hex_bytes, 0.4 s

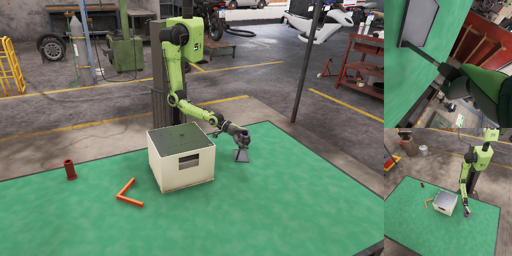R 270 707 1063, 20 15 -97, 96 15 22, 0, tips 35 64 102, 20 38 67, 5 37 67, -9 34 61. Base. Camera 846, 0 49 87, 100 -1 0

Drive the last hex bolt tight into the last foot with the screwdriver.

8128147A77DC7F57FAFFF800800800800800800800800800800800800800800800
